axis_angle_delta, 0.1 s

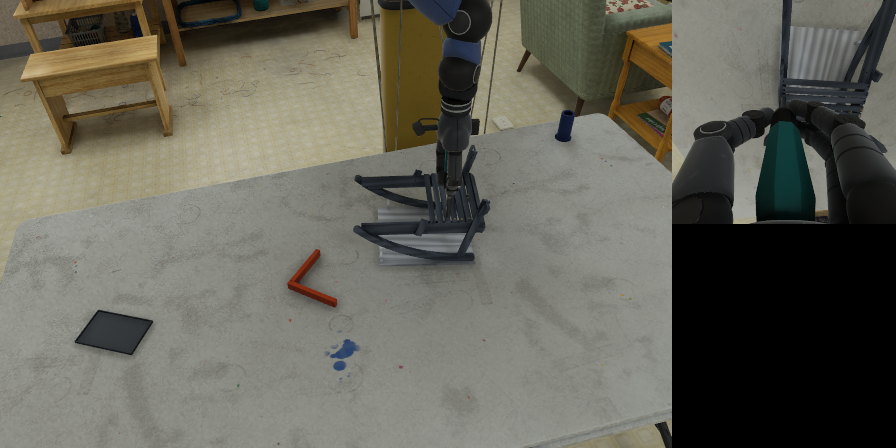R 907 -288 242, 1 -1 -100, -97 24 -1, 18, tips 0 -23 176, 15 15 177, -15 19 177. Base. Camera 1864 -687 1038, -74 11 -66, 20 98 -7

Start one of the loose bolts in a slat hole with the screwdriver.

position: 0.0 0.0 -0.1; rotation: 0.97 0.12 -0.20 0.2; gripper: 0.3; thumb: 0.0 2.1 -0.9; index: 0.0 -1.6 -0.6; middle: 0.0 -1.8 -0.8
